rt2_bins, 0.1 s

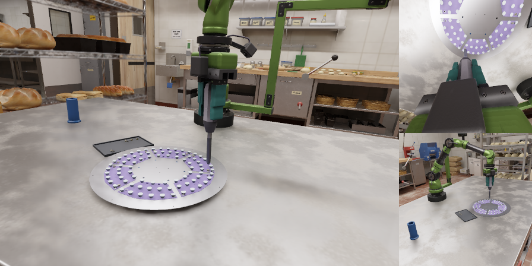R 457 148 152, -1 1 -100, -50 -86 0, 30. Camera 933 319 263, -88 -36 -30, -39 92 5

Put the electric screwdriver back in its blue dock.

0 127 127 131 128 128 128 254
